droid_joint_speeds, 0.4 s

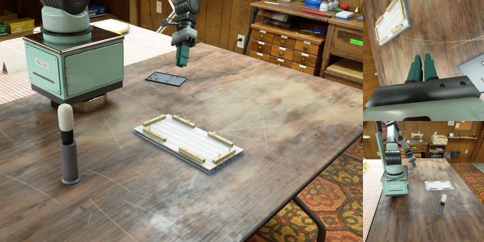R joints -97 57 -27 103 -10 52 7, 191 320 121, 38 -53 -76, -87 8 -49, 11. Camera 1155 -823 655, -57 68 -46, 75 66 5

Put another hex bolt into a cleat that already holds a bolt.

[0.04, 0.22, 0.37, -0.70, 0.04, 0.78, -0.42, 0.88]
